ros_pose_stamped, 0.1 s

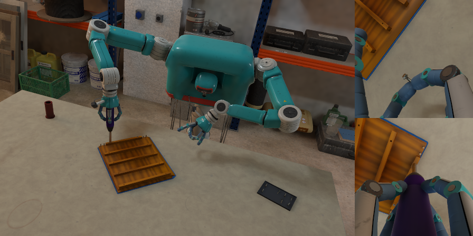R 419 -387 160, 1 1 -100, -94 -34 -1, 29, tips 0 -20 122, 21 0 122, 0 22 122, -21 0 122. L 330 -21 93, 26 -59 -77, -88 -47 7, 0, tips 0 5 111, 76 0 122, 0 -6 111, -75 0 122. Base. Camera 1486 69 915, -84 -12 -53, -21 97 12
right_pose: {position: {x: 0.4189, y: -0.3873, z: 0.1600}, orientation: {x: -0.820, y: 0.573, z: -0.002, w: 0.005}}
right_gripper: {position: 0.0289}
right_thumb: {thumb_x: 0.0000, thumb_y: -0.0204, thumb_z: 0.1225}
right_index: {index_x: 0.0211, index_y: 0.0000, index_z: 0.1223}
right_middle: {middle_x: 0.0000, middle_y: 0.0219, middle_z: 0.1217}
right_ring: {ring_x: -0.0210, ring_y: 0.0000, ring_z: 0.1223}
left_pose: {position: {x: 0.3296, y: -0.0213, z: 0.0932}, orientation: {x: 0.813, y: -0.472, z: 0.276, w: 0.202}}
left_gripper: {position: 0.0000}
left_thumb: {thumb_x: 0.0000, thumb_y: 0.0052, thumb_z: 0.1105}
left_index: {index_x: 0.0759, index_y: 0.0000, index_z: 0.1215}
left_middle: {middle_x: 0.0000, middle_y: -0.0056, middle_z: 0.1107}
left_ring: {ring_x: -0.0754, ring_y: 0.0000, ring_z: 0.1221}
base: {forward: 0.0000, left: 0.0000, turn_left: 0.000}

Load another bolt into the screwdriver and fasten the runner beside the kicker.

right_pose: {position: {x: 0.4181, y: -0.3882, z: 0.1557}, orientation: {x: -0.820, y: 0.573, z: 0.000, w: 0.004}}
right_gripper: {position: 0.0141}
right_thumb: {thumb_x: 0.0010, thumb_y: 0.0036, thumb_z: 0.1085}
right_index: {index_x: -0.0130, index_y: -0.0050, index_z: 0.0993}
right_middle: {middle_x: 0.0050, middle_y: -0.0071, middle_z: 0.1038}
right_ring: {ring_x: 0.0100, ring_y: -0.0050, ring_z: 0.1023}
left_pose: {position: {x: 0.3196, y: -0.0277, z: 0.0876}, orientation: {x: 0.788, y: -0.507, z: 0.291, w: 0.194}}
left_thumb: {thumb_x: 0.0000, thumb_y: 0.0014, thumb_z: 0.1076}
left_index: {index_x: 0.0758, index_y: 0.0000, index_z: 0.1216}
left_middle: {middle_x: 0.0000, middle_y: 0.0012, middle_z: 0.1057}
left_ring: {ring_x: -0.0753, ring_y: 0.0000, ring_z: 0.1221}
base: {forward: 0.0002, left: 0.0000, turn_left: 0.000}
